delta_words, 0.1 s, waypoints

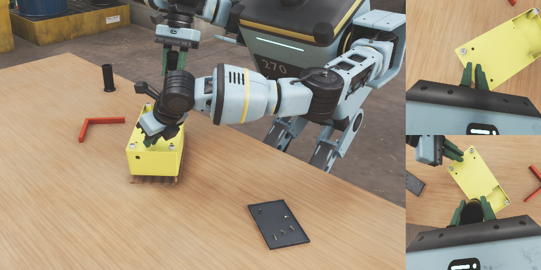R -82 399 1010, -16 94 -31, -89 0 46, 32. L -132 521 858, -39 83 40, 71 0 70, 9. Base. Camera 656, 0 51 86, 100 0 0

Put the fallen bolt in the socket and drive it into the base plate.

R left 3 away 1 tipaway 0 close 32 L right 0 tipaway 0 open 1 B500500500
